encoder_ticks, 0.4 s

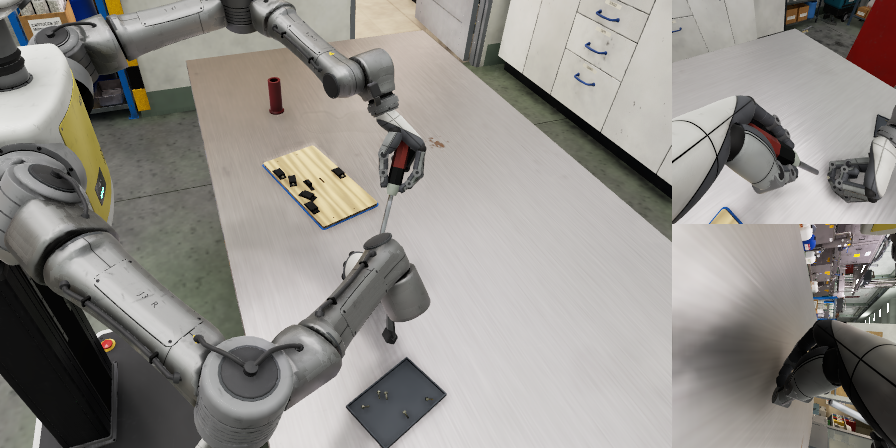R joints 49 65 -59 99 132 -50 -135, 614 -203 11, 53 53 -67, -70 71 0, 0, tips 19 46 122, 19 57 123, 7 48 69, -11 46 62. L joints 95 33 -89 86 100 -41 63, 688 -112 168, -41 -43 -81, -90 36 27, 20, tips 15 -30 134, 25 -66 135, 7 -66 135, -11 -47 60. Torso joints 621. Base. Camera 327 -848 794, 22 70 -67, 95 -30 0
2608,2791,1379,3177,3547,1482,513,0,19,46,122,19,57,123,7,48,69,-11,46,62,3127,2428,1040,3022,3191,1584,2760,20,15,-30,134,25,-66,135,7,-66,135,-11,-47,60,621,0,0,2048

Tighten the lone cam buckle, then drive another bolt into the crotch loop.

2608,2791,1379,3177,3547,1481,513,0,19,49,121,20,54,122,7,48,69,-12,46,62,3127,2428,1036,3026,3181,1591,2770,5,7,-60,123,23,-51,129,6,-54,129,-11,-47,60,621,0,0,2048
